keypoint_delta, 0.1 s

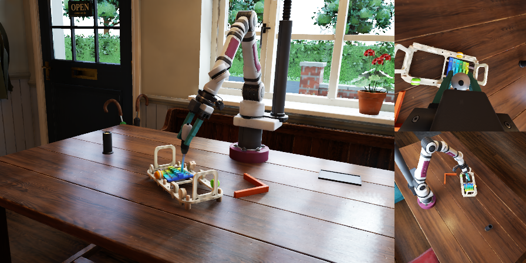R -35 308 1117, -45 89 -6, -56 -22 80, 35. Camera 471, 1 24 97, 100 -3 0

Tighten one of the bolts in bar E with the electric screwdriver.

R512505480472490542510502487
